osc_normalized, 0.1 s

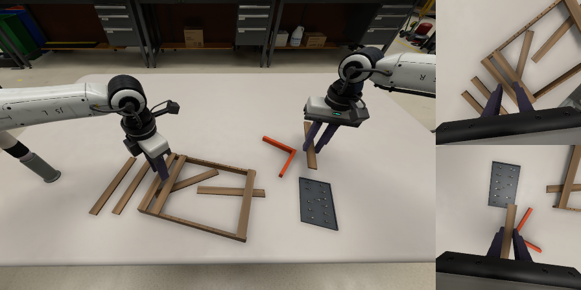R 516 -297 94, 0 0 -100, 26 97 0, 24. L 442 172 70, 0 0 -100, -69 -72 0, 33. Base. Head 0 48. Camera 149 0 514, 67 0 -74, 0 -100 0

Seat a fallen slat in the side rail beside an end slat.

[0.000, 0.000, 0.000, 0.000, 0.000, 0.000, 1.00, 0.001, -0.099, 0.011, 0.003, 0.001, -0.125, 0.49, 0.000, 0.000, 0.000, 0.000, 0.000]
